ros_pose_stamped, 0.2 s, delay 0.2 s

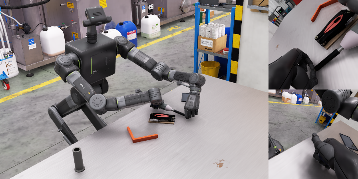R 453 82 -2, -30 1 -96, -38 91 13, 0, tips 55 100 78, 21 41 78, 5 39 78, -11 38 77, -29 51 80. L 676 148 -4, 0 0 -100, -33 94 0, 0, tips 17 -38 106, 19 -52 107, 7 -45 63, -10 -43 56, -22 -42 51. Base. Camera 1614 -1186 973, -64 63 -44, 72 70 -5
right_pose: {position: {x: 0.4533, y: 0.0817, z: -0.0017}, orientation: {x: 0.204, y: -0.967, z: -0.036, w: 0.145}}
right_gripper: {position: 0.0000}
right_thumb: {thumb_x: 0.0545, thumb_y: 0.0997, thumb_z: 0.0779}
right_index: {index_x: 0.0214, index_y: 0.0409, index_z: 0.0780}
right_middle: {middle_x: 0.0053, middle_y: 0.0388, middle_z: 0.0781}
right_ring: {ring_x: -0.0108, ring_y: 0.0376, ring_z: 0.0773}
right_little: {little_x: -0.0293, little_y: 0.0506, little_z: 0.0797}
left_pose: {position: {x: 0.6756, y: 0.1478, z: -0.0040}, orientation: {x: -0.168, y: 0.986, z: -0.001, w: 0.000}}
left_gripper: {position: 0.0000}
left_thumb: {thumb_x: 0.0167, thumb_y: -0.0380, thumb_z: 0.1060}
left_index: {index_x: 0.0191, index_y: -0.0520, index_z: 0.1071}
left_middle: {middle_x: 0.0066, middle_y: -0.0452, middle_z: 0.0630}
left_ring: {ring_x: -0.0101, ring_y: -0.0429, ring_z: 0.0562}
left_little: {little_x: -0.0217, little_y: -0.0419, little_z: 0.0509}
base: {forward: 0.0000, left: 0.0000, turn_left: 0.000}

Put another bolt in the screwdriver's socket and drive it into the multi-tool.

right_pose: {position: {x: 0.4596, y: 0.0829, z: -0.0021}, orientation: {x: 0.202, y: -0.968, z: -0.036, w: 0.144}}
right_thumb: {thumb_x: 0.0551, thumb_y: 0.0999, thumb_z: 0.0778}
right_index: {index_x: 0.0215, index_y: 0.0421, index_z: 0.0756}
right_middle: {middle_x: 0.0052, middle_y: 0.0405, middle_z: 0.0742}
right_ring: {ring_x: -0.0109, ring_y: 0.0380, ring_z: 0.0729}
right_little: {little_x: -0.0293, little_y: 0.0503, little_z: 0.0791}
left_pose: {position: {x: 0.6754, y: 0.1468, z: -0.0065}, orientation: {x: -0.167, y: 0.986, z: -0.001, w: 0.001}}
left_thumb: {thumb_x: 0.0197, thumb_y: -0.0440, thumb_z: 0.1041}
left_index: {index_x: 0.0202, index_y: -0.0460, index_z: 0.1032}
left_ring: {ring_x: -0.0098, ring_y: -0.0431, ring_z: 0.0564}
left_little: {little_x: -0.0213, little_y: -0.0419, little_z: 0.0508}
base: {forward: 0.0001, left: 0.0000, turn_left: 0.000}
